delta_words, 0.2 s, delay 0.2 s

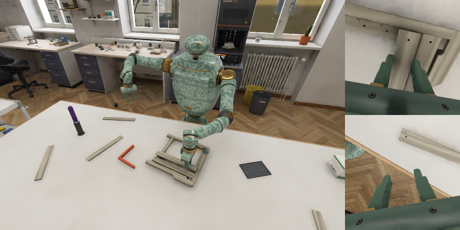R -329 670 1127, 0 100 0, -87 0 -49, 41. L 91 771 595, 0 100 0, -47 0 -88, 33. Base. Camera 823, 0 58 81, 100 0 0

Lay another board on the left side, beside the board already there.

R right 0 L left 1 down 10 tipaway 0 close 33 B500500500
